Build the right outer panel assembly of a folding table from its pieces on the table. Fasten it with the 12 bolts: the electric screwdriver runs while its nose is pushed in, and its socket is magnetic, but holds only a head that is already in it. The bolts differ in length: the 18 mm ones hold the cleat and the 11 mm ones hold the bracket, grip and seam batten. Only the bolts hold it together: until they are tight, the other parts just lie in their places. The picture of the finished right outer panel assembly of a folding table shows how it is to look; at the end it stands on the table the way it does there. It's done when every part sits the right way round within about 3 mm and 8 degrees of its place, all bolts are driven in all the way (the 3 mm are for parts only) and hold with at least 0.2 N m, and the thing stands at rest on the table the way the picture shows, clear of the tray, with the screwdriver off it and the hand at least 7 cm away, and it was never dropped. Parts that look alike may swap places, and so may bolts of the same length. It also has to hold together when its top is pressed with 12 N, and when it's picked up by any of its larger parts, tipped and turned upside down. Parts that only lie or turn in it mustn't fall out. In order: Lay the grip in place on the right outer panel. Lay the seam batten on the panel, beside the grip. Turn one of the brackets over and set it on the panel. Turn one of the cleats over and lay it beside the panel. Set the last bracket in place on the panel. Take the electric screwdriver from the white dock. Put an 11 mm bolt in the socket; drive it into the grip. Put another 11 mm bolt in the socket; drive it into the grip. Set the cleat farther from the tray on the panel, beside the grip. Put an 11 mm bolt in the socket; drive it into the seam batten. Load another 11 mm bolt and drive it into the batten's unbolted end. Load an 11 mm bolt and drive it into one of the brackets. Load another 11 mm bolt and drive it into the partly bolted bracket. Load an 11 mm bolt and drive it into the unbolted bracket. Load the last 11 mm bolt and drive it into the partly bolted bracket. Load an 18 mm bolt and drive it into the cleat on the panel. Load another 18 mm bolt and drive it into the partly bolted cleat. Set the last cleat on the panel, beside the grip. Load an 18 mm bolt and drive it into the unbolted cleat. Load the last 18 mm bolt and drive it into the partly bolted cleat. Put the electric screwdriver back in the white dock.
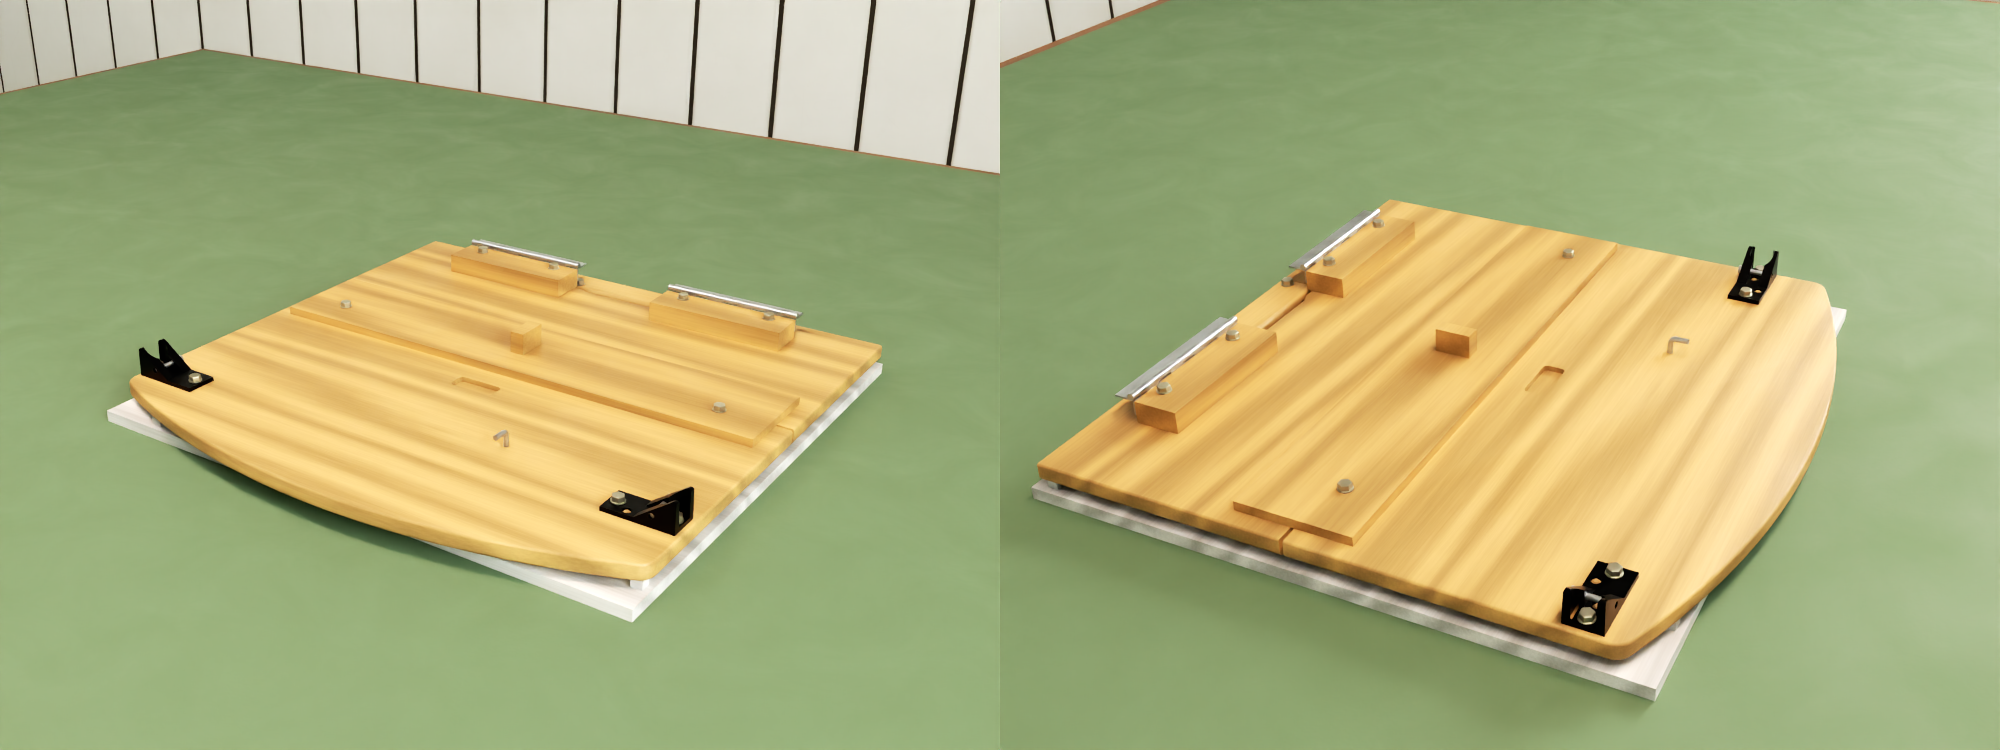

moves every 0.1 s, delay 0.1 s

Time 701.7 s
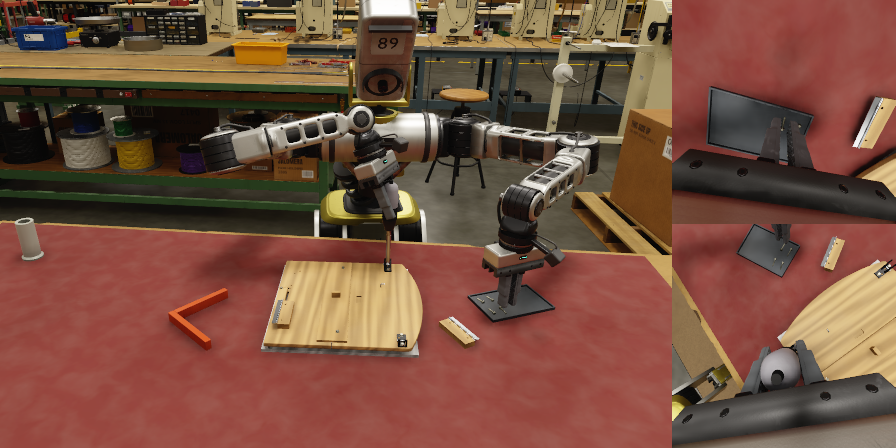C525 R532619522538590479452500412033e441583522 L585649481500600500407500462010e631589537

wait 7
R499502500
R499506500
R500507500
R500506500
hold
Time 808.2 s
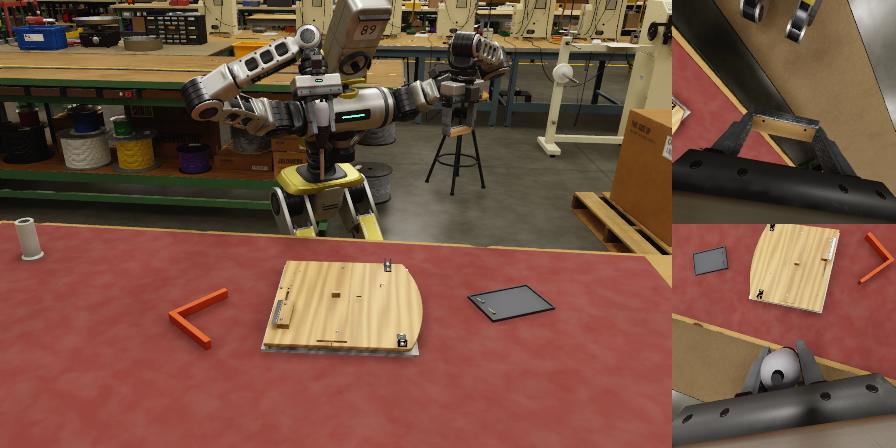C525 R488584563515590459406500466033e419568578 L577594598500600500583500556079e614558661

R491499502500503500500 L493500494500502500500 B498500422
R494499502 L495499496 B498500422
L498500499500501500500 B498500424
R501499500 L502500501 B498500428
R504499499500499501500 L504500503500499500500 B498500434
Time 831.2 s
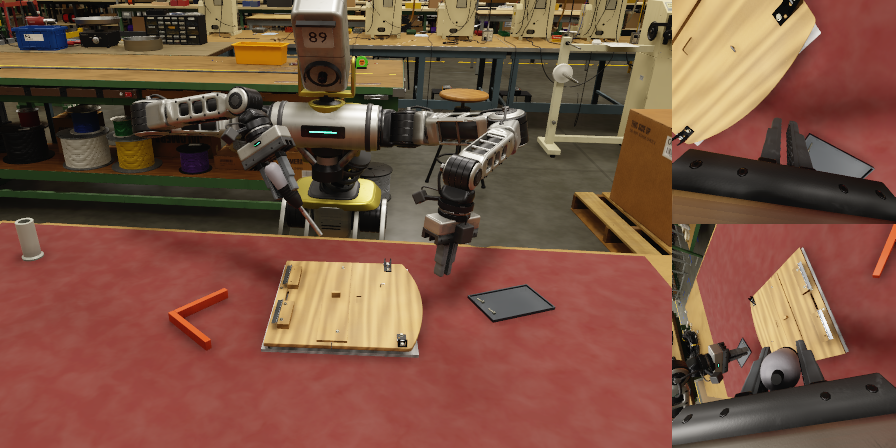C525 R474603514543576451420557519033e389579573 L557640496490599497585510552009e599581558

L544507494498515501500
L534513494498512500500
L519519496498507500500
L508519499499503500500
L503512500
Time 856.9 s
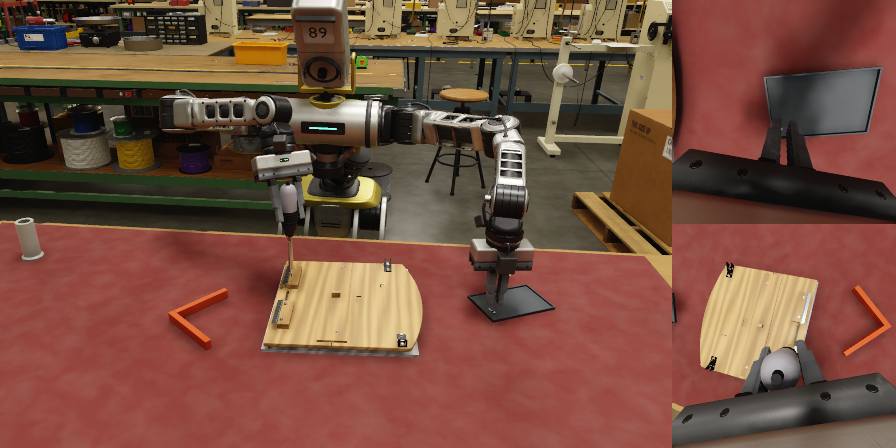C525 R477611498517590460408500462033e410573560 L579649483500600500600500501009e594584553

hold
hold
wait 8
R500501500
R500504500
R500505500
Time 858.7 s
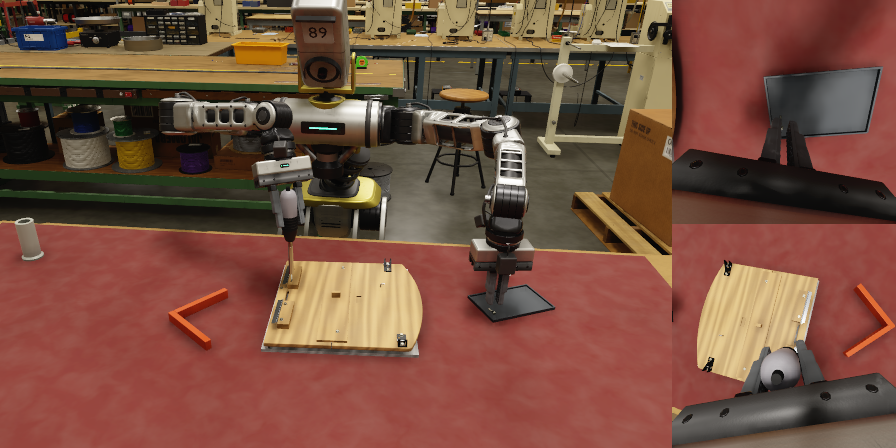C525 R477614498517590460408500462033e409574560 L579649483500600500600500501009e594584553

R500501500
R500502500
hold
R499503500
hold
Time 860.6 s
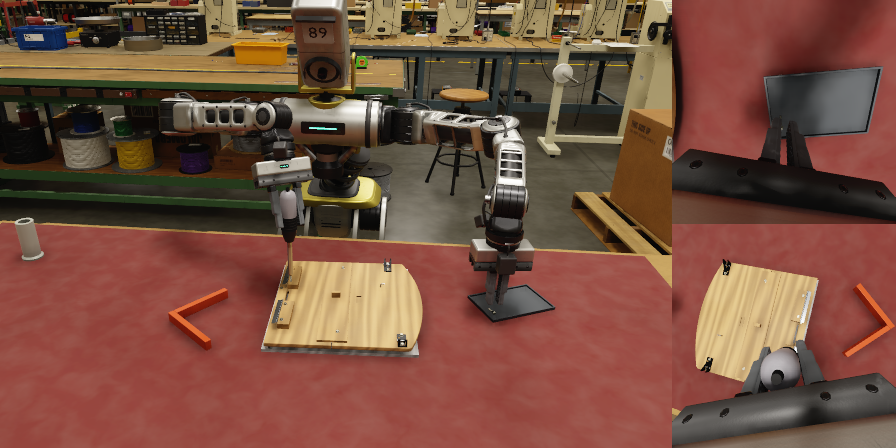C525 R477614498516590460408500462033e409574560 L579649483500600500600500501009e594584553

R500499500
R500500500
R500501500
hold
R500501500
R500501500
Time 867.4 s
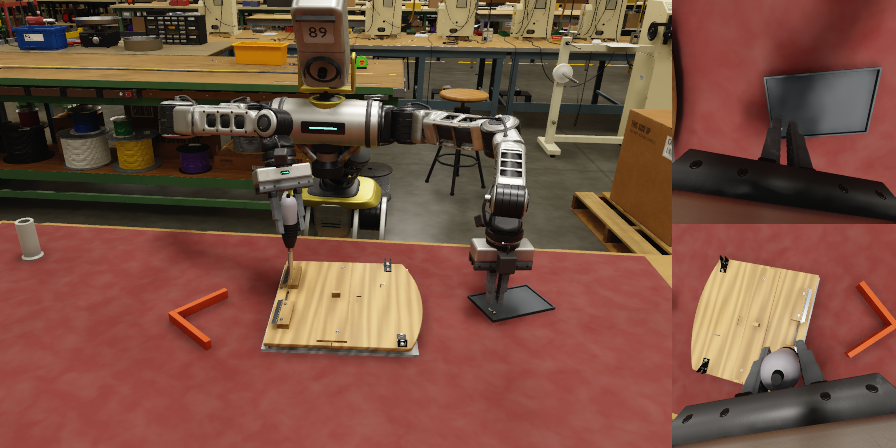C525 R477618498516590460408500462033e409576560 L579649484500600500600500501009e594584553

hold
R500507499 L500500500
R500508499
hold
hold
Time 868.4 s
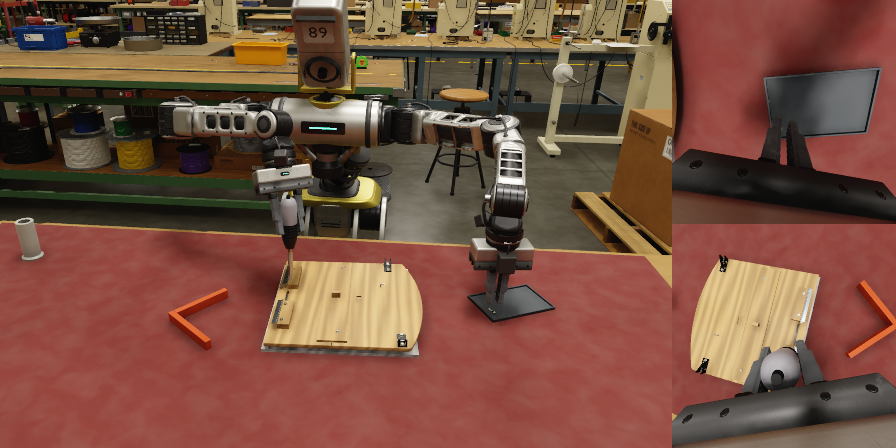C525 R477618498516590460408500462033e409577560 L579649484500600500600500501009e594584553

hold
R500508499
hold
R500508499
hold
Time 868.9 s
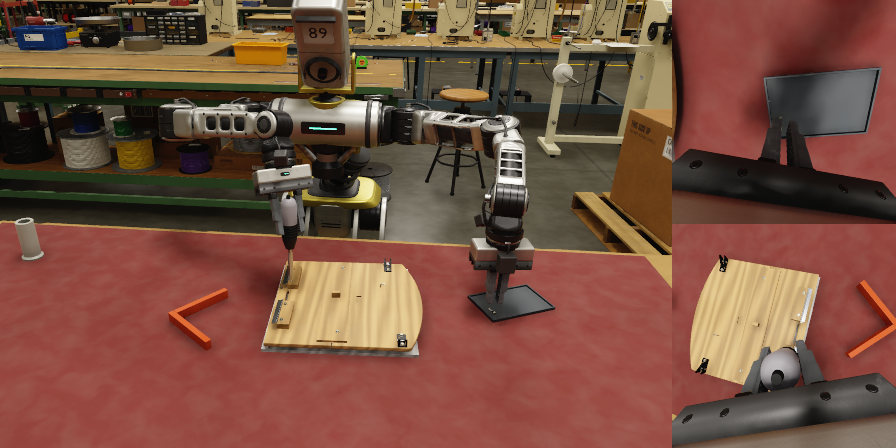C525 R477618498516590460408500462033e409578560 L579649484500600500600500501009e594584553

hold
R500509500
hold
hold
hold
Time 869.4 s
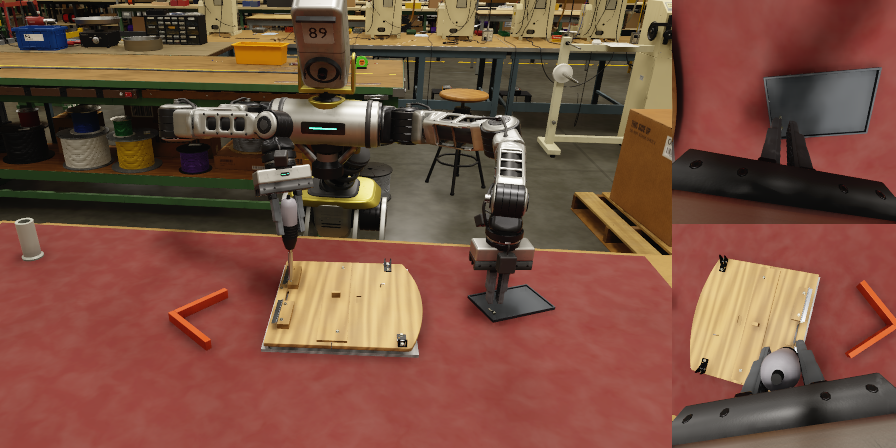C525 R477618498516590460408500462033e409578560 L579649484500600500600500501009e594584553

R500508499
hold
R500508499
hold
hold
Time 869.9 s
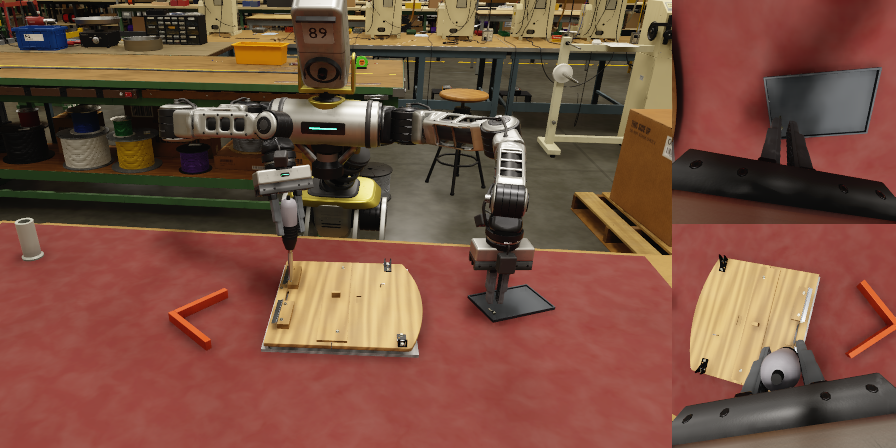C525 R477619498516590460408500462033e409578560 L579649484500600500600500501009e594584553

R500508500
hold
hold
hold
R500508499
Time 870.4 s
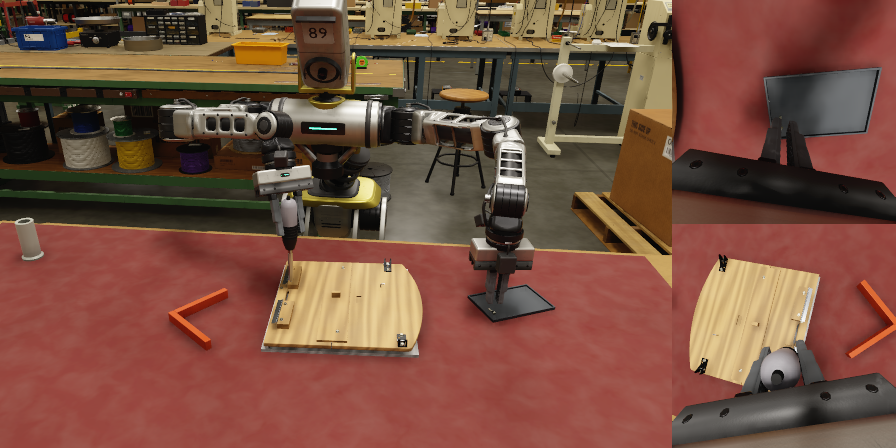C525 R477619498516590460408500462033e409578560 L579649484500600500600500501009e594584553

hold
L500502500
L500505500
L500509500500501500500
R500508500 L500511499
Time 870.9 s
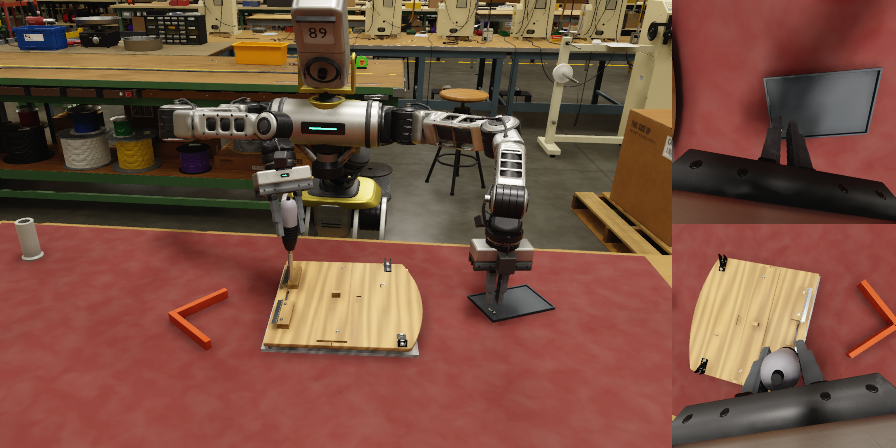C525 R477619498516590460408500462033e409578559 L579650484500600500600500501009e594584553

L500511499
L500508499
R500508499 L500505500
L500504500
R500508499
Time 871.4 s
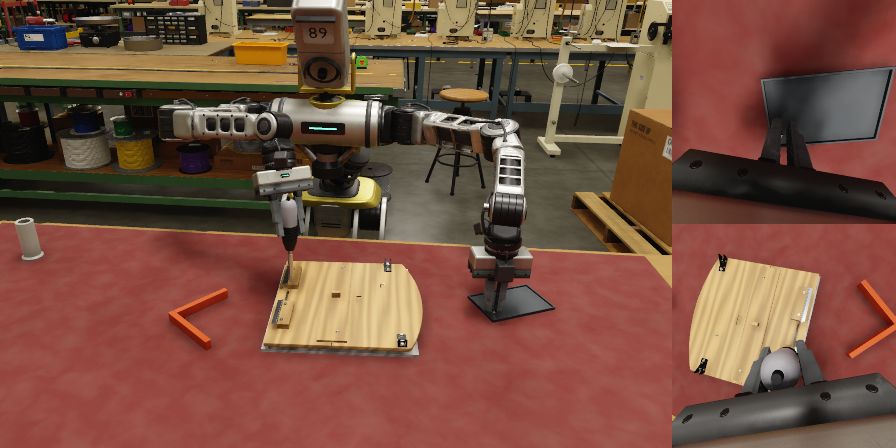C525 R477619498516590460408500462033e409578560 L579654484500600500600500500009e594586553

L501504500501500500497
R500509499
L501504500501500500497
L501504500
hold
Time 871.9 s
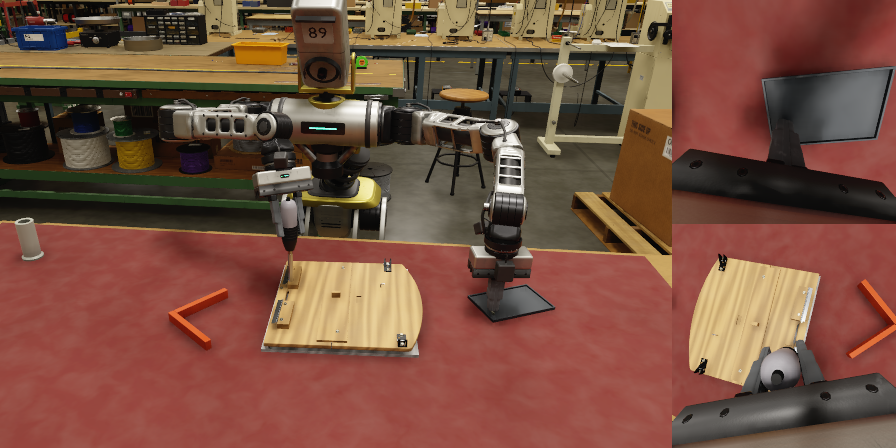C525 R477619498516590460408500462033e409578559 L579654484500600500600500500000e594586553

hold
L500501499
hold
L500502499500500500500
L500502500
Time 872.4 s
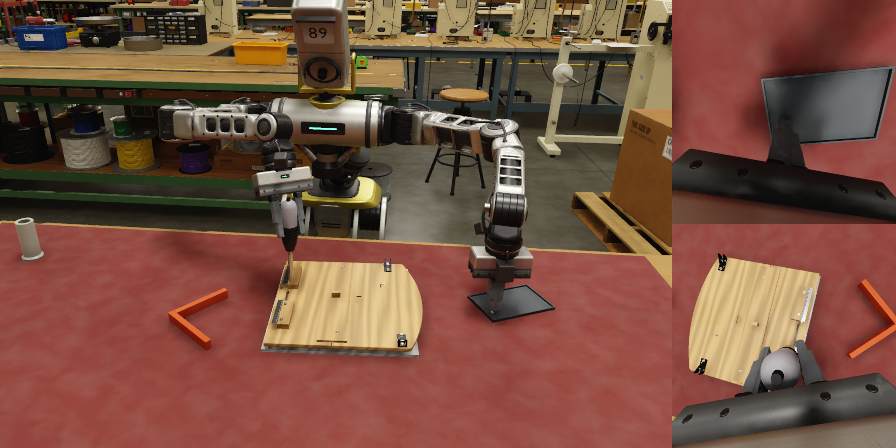C525 R477619498516590460408500462033e409578559 L579654484500600500600500500000e594586553

hold
hold
hold
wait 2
L500502500500500500514
L500502500500500500510
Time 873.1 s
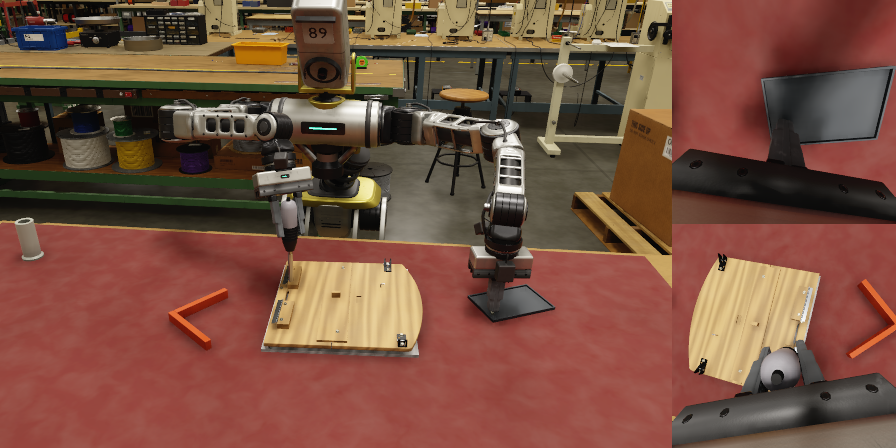C525 R477619498516590460408500462033e409578559 L579654484500600500600500500000e594586553

L500502500
L500502500501500500500
hold
hold
hold
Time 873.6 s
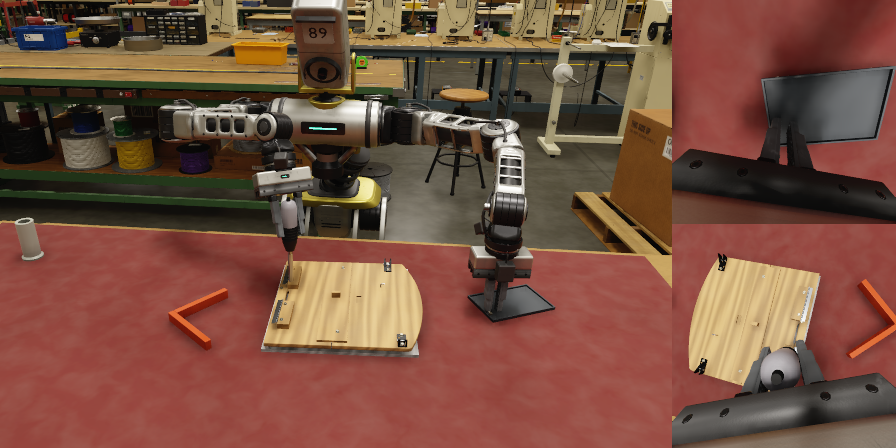C525 R477619498516590460408500462033e409578559 L579654484499600500600501500010e594586553

hold
L500500499
L500497499
L500492499
L500487499
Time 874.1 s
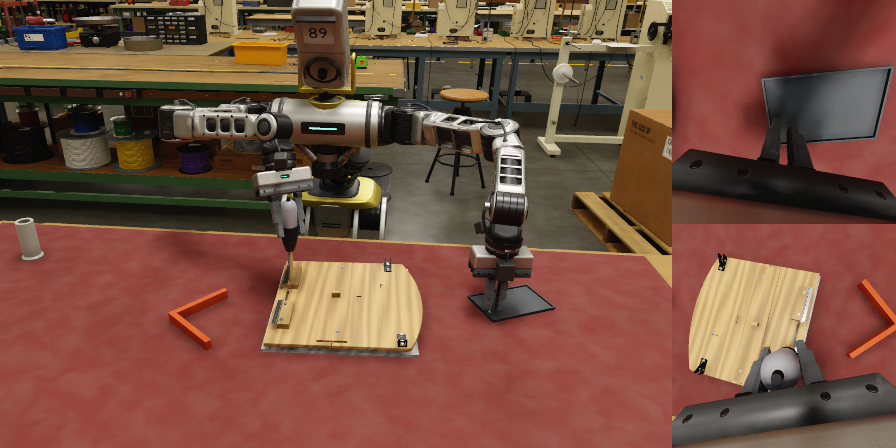C525 R477619498516590460408500462033e409578559 L579653484499600500600501500010e594586553

L501489499
L501494499
hold
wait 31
L499499500
L500495501500499500500
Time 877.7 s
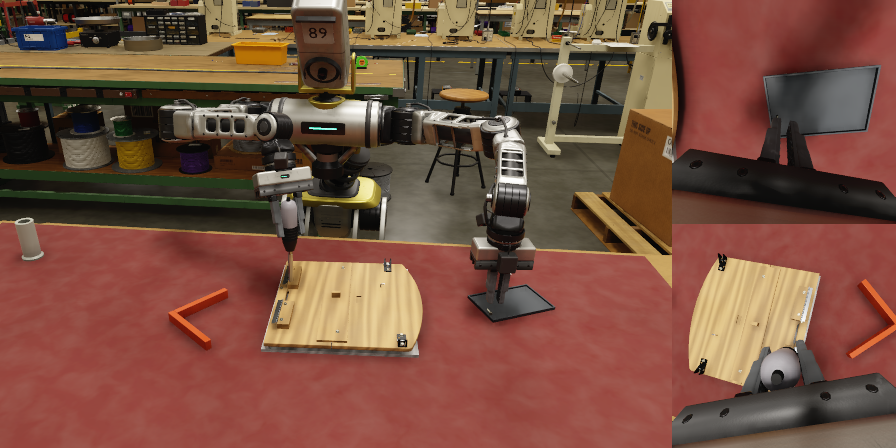C525 R477619498516590460408500462033e409578559 L580649483499600500600501500010e594584553

L502488503500498500500
L505483508500494500500
L511484517500488500500
L517490523500484499500
R500509500 L519496525501482499500
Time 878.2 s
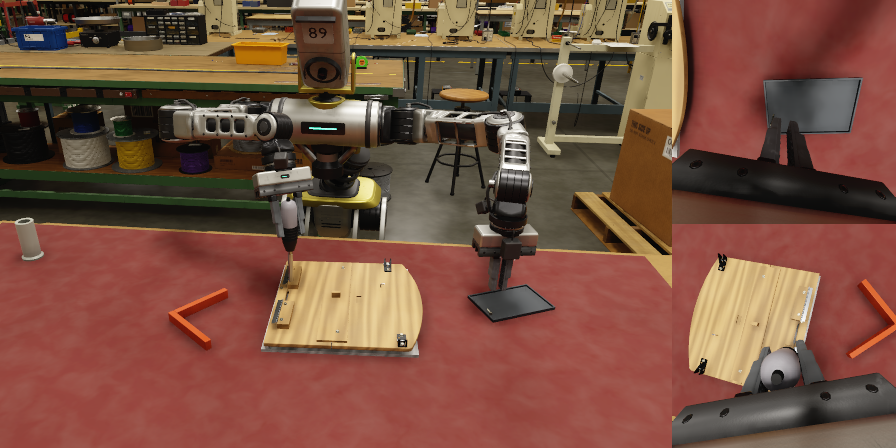C525 R477619498516590460408500462033e409578559 L582642488500600500599500510010e598582558

L516500522501484500500
L509501513500490500500
L504501505500496500500
hold
hold
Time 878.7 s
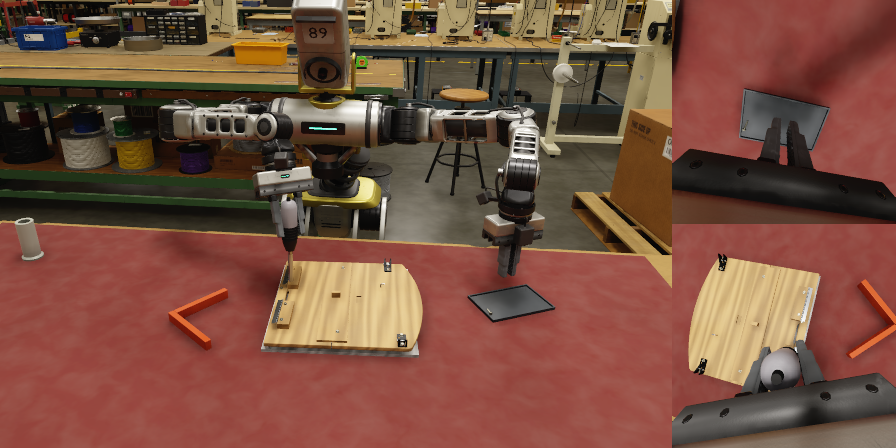C525 R477619498516590460408500462033e409578560 L588641497500600500595500532010e607582566

hold
hold
hold
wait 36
L499501498
L498501497500501501500
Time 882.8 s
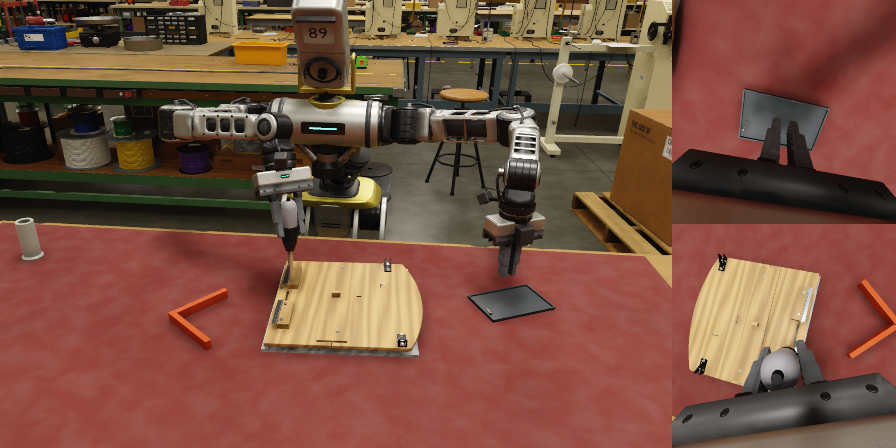C525 R477619498516590460408500462033e409578560 L588641497500600500595500532010e607582566

L491501490500502504500
L483501481499504507500
L477505474498506509500
L475510471497506510500
L481516478497504508500
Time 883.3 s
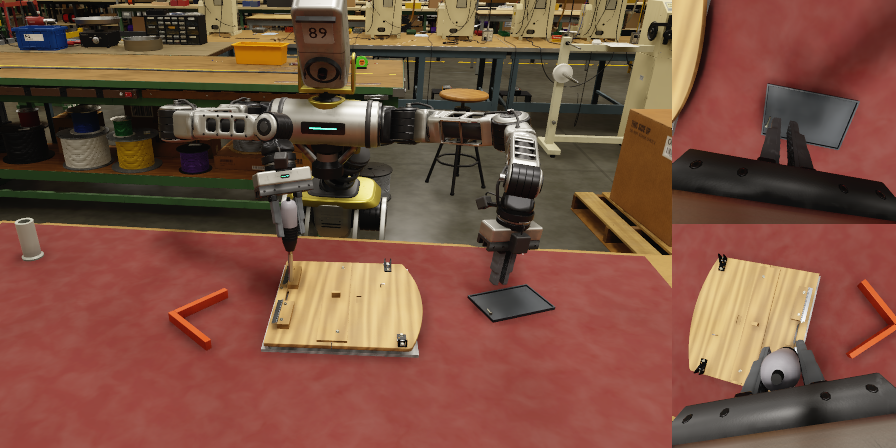C525 R477619498516590460408500462033e409578560 L581642488489599498596511525010e602583561

L491518488498502504500
L498515496
L500508498
hold
L500501499
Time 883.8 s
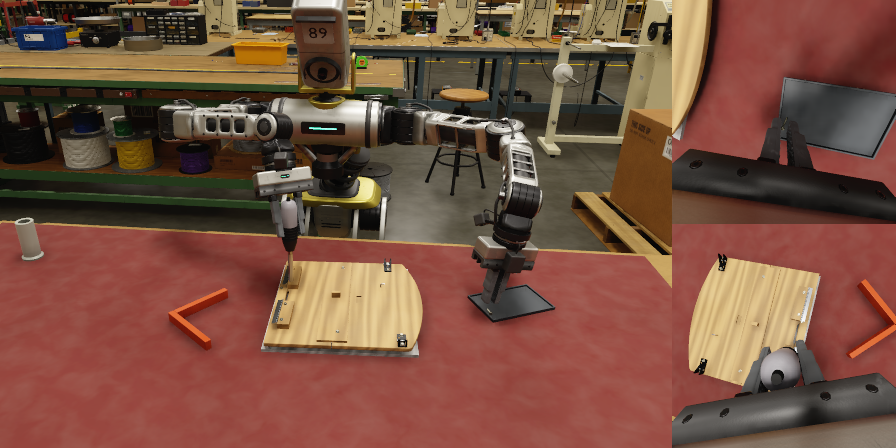C525 R477619498516590460408500462033e409578560 L577649483484599496596517522010e598586556

hold
L500501500
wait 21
L500501499501500500505
L500501499501501500500
L499502498500502500497
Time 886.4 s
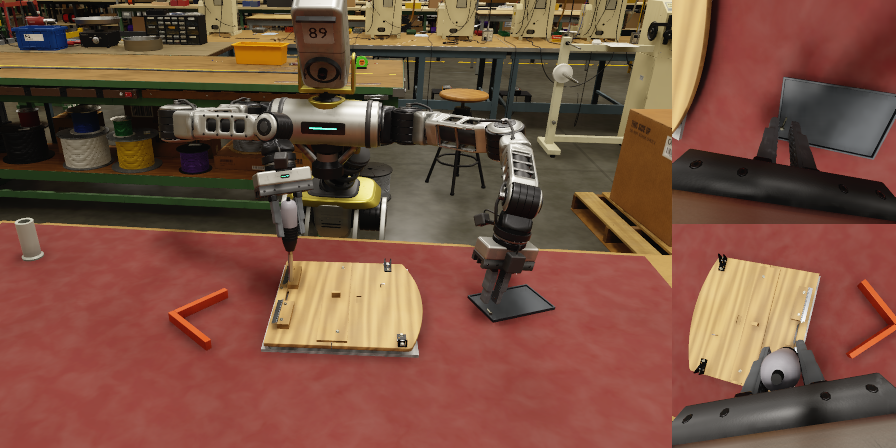C525 R477619498516590460408500462033e409578560 L577649483484599497596517522015e597587556

L500505495500504501500
L500508492500507501500
L500510493500507501500
L500511496500504500500
L500508498500502500500
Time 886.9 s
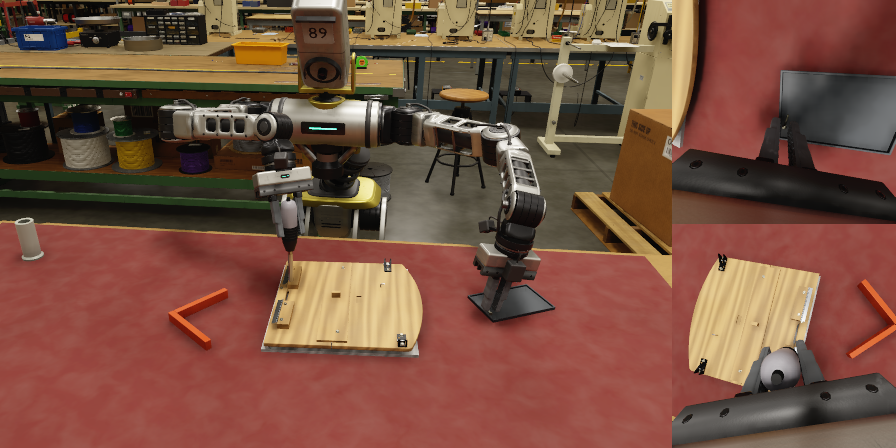C525 R477619498516590460408500462033e409578560 L577652481482598498597518513012e594589553

L500505499
hold
hold
L501501499500500500497
hold
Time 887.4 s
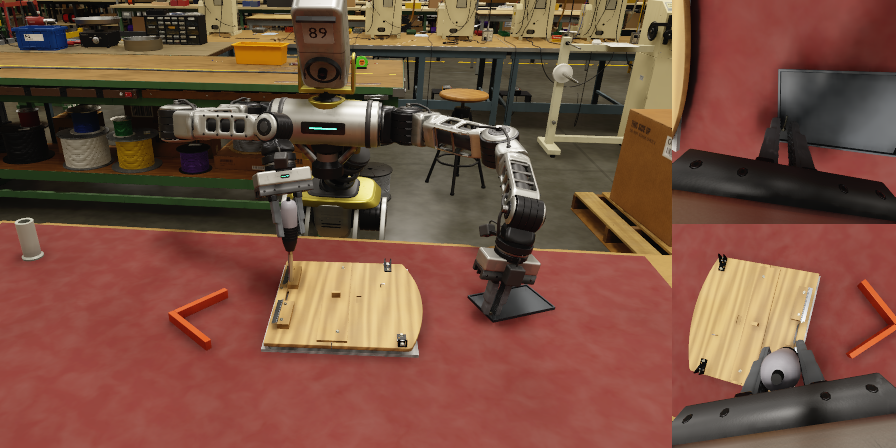C525 R477619498516590460408500462033e409578560 L577654481482598498598518512010e594590552

L500502500500500500497
hold
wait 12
L500500499
L501499500
L504498503
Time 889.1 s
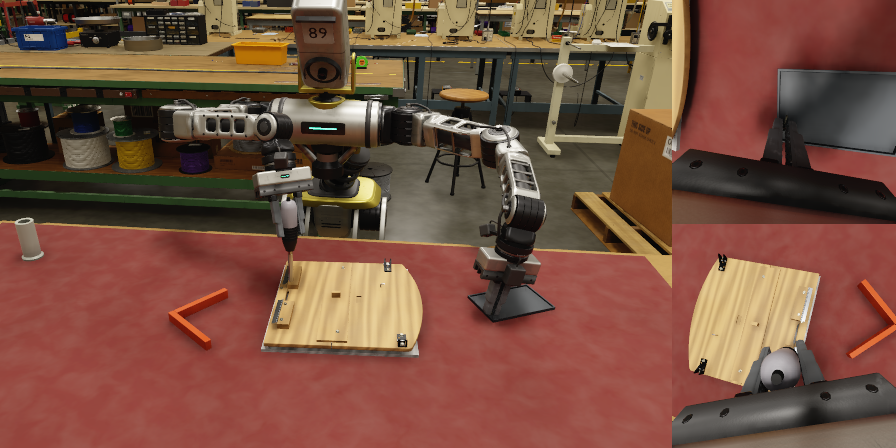C525 R477619498516590460408500462033e409578560 L577654481482598498598518512006e594590553

L509497506
L510500507
L509503507e507497506
L505505504
L502503500
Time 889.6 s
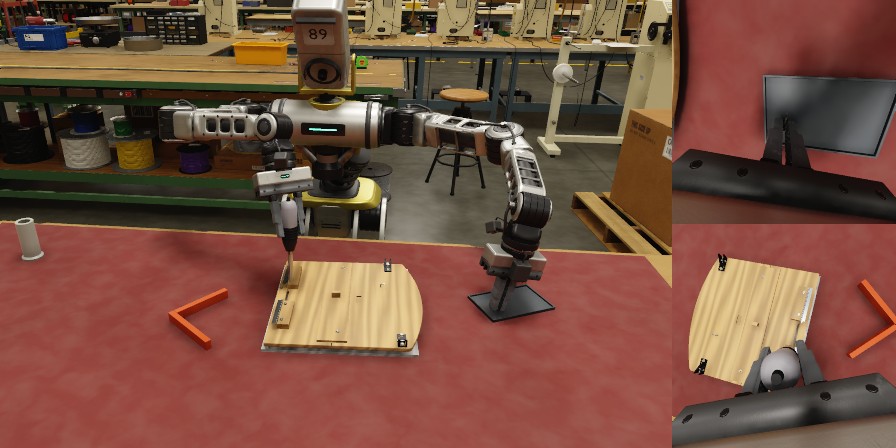C525 R477619498516590460408500462033e409579560 L582654484482598498598518512006e597589556

hold
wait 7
L499502500500500500504
hold
hold
hold
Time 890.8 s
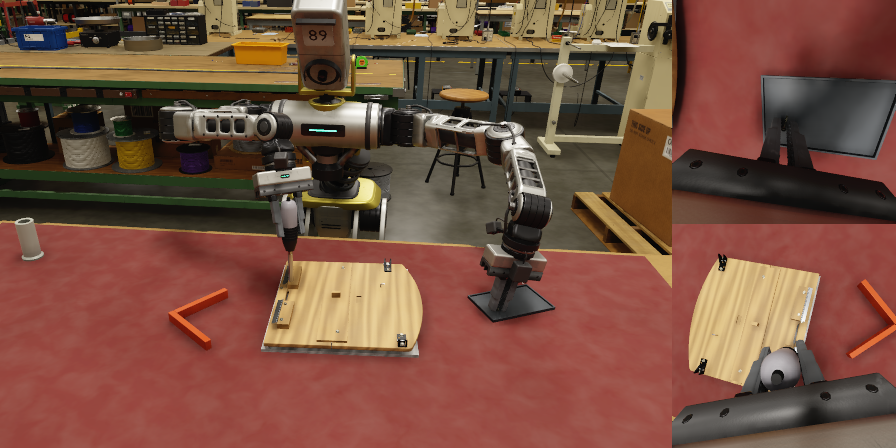C525 R477619498516590460408500462033e409579560 L581654484482598498598518512010e598589556

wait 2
L500501499
L500498499
L500494499
L500489499
L500488500
L500492500
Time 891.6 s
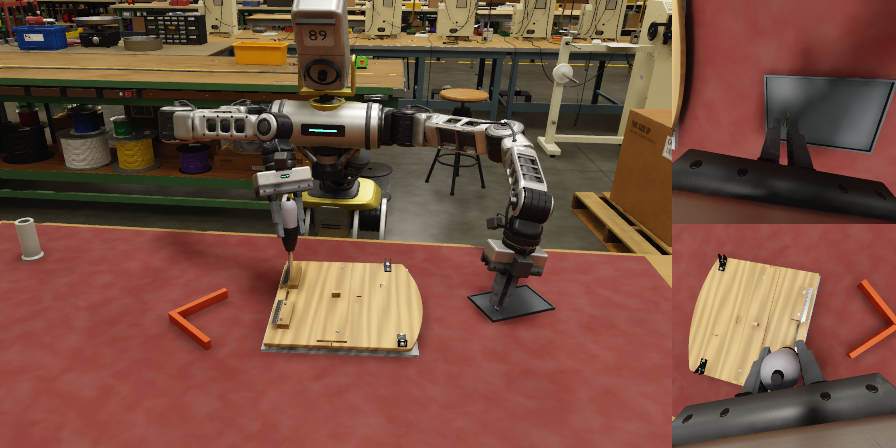C525 R477619498516590460408500462033e409579560 L581650484482598498598518512010e598588556

hold
hold
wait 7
L500501500501500498500
L500501501501500496500
L499501503501500491500
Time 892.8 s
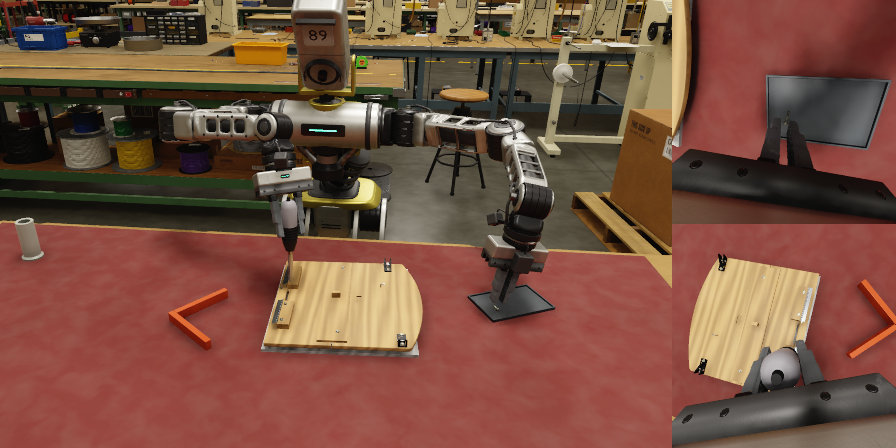C525 R477619498516590460408500462033e409579560 L582649484483599498598517512010e598587556

L499502505501499487500
L499502505501500489500
L499502503501500494500
L500501501501500497500
hold
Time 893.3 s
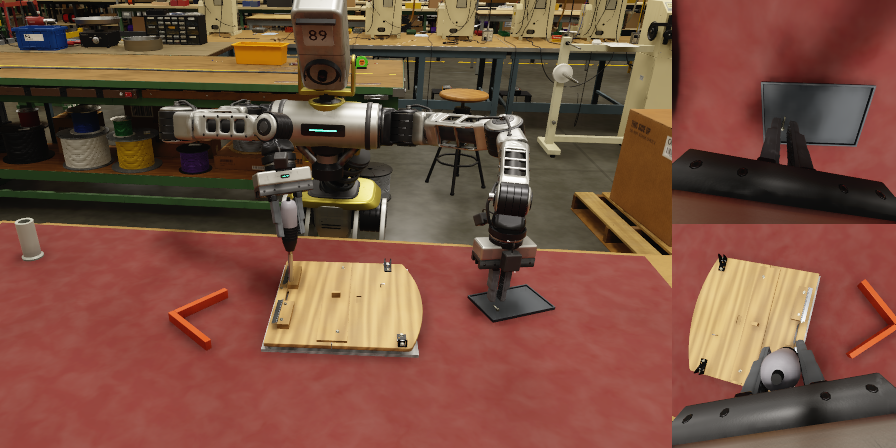C525 R477619498516590460408500462033e409579560 L581650487499600500599501513010e597584556

hold
L500501499
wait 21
L500502500
L500505500
L501510500500501500500
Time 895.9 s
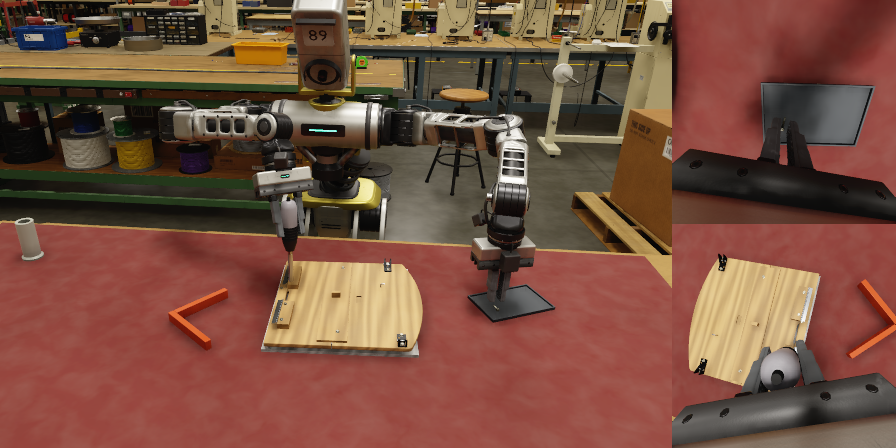C525 R477619498516590460408500462033e409579560 L581650487500600500599500513010e597584556

L501512499
L500510499
L499507499
L499504499
L500503499
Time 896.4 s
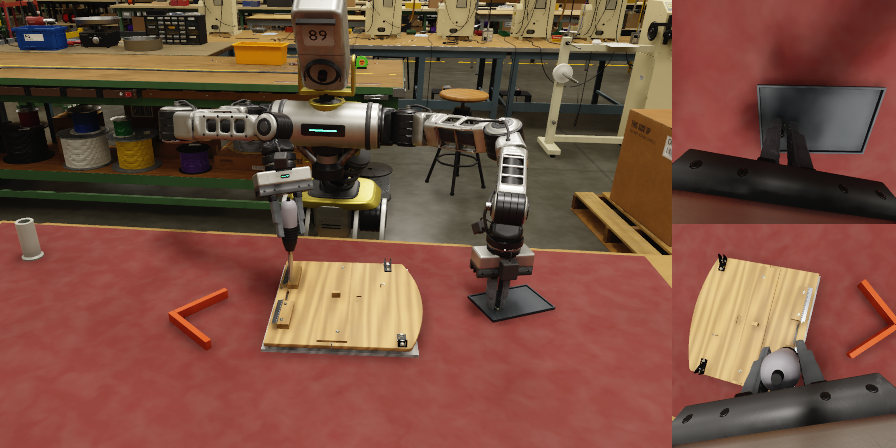C525 R477619498516590460408500462033e409579560 L581655487500600500599500512010e597586555

hold
L500502499500500500497
hold
L500502500500500500497
hold
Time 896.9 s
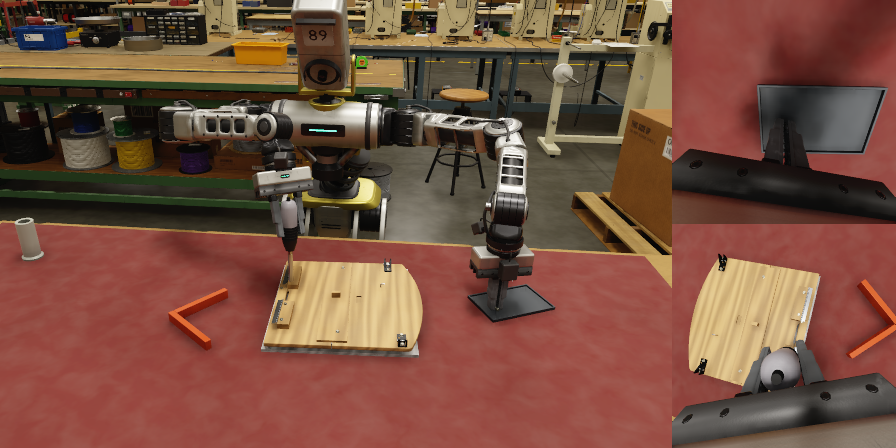C525 R477619498516590460408500462033e409579560 L581655487500600500599500512002e597586555

hold
hold
hold
L500502500501500500509
hold
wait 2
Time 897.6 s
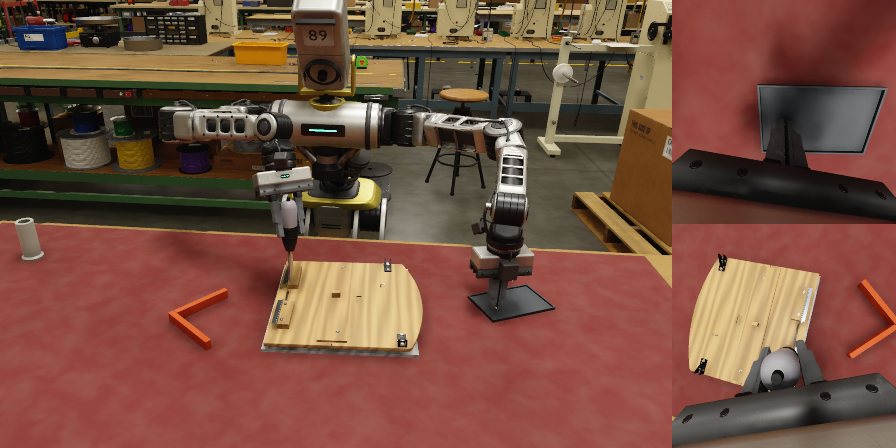C525 R477619498516590460408500462033e409579560 L581655487500600500599500512002e596586555

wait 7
L500502500500500500490
R500505499500498500500 L500501500
R501500500500495500500 L500500500
R501497500500495500500 L500496500
R500498500 L501492500
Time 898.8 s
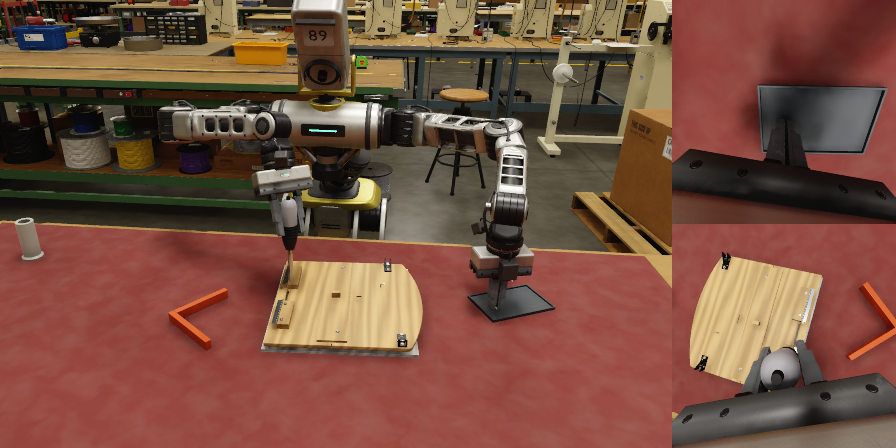C525 R477618498518590460409500458033e408579560 L581654487500600500599500512002e597586555

R500498500 L500488499
R500496500 L500487500
R500493500 L499488500
R500491500 L500491500
R501494500 L500495500
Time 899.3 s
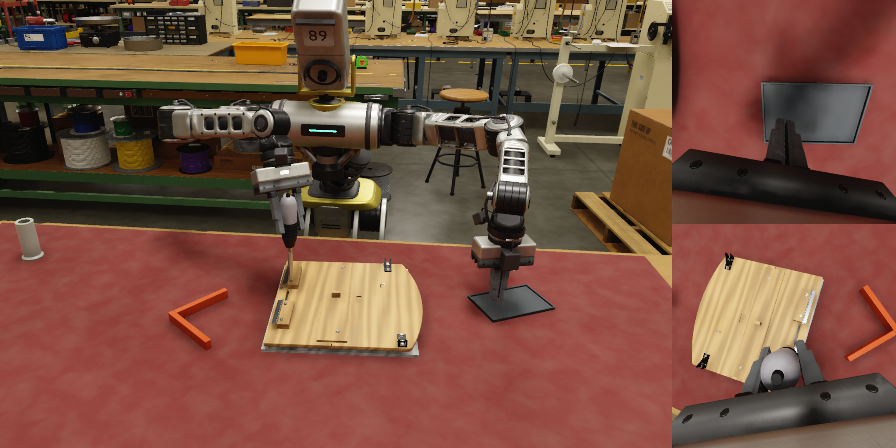C525 R477617498519590461410500457033e408578560 L581648487500600500599500512001e597584556

hold
R500500501 L500500500
hold
hold
hold
hold
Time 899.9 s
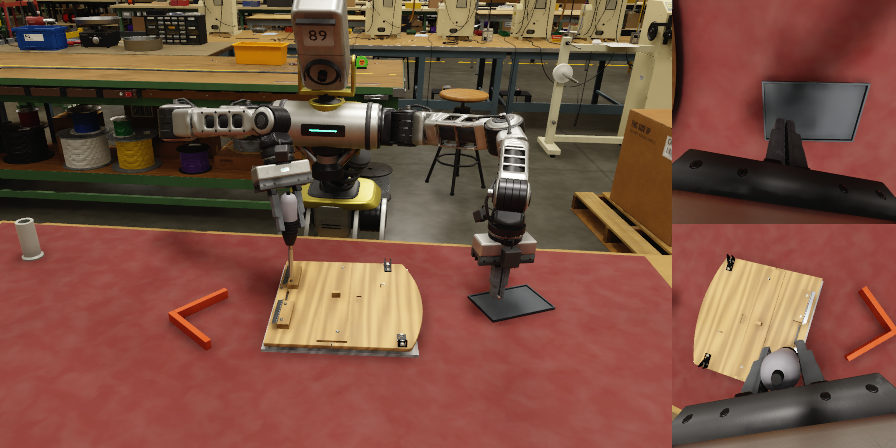C525 R477616498519590461410500457033e408578560 L581648486500600500599500512001e597583556

hold
R500499500
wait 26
L500499500
R500497500 L500497500
R500490501500501499500 L498490501500502501500
R500481503500503497500 L494482503500504502500
R498479509500510491500 L483480507500511506500
